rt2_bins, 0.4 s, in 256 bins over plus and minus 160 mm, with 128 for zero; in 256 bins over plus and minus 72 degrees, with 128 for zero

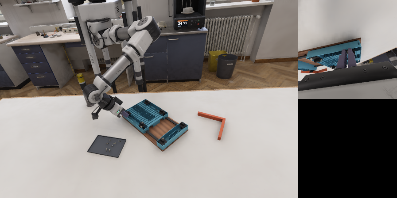R 589 144 47, -38 38 -84, -71 -70 0, 6. Base. Camera 1190 343 573, -81 -9 -58, -6 99 -8

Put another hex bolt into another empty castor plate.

0 128 128 128 128 128 128 206 128 128 128
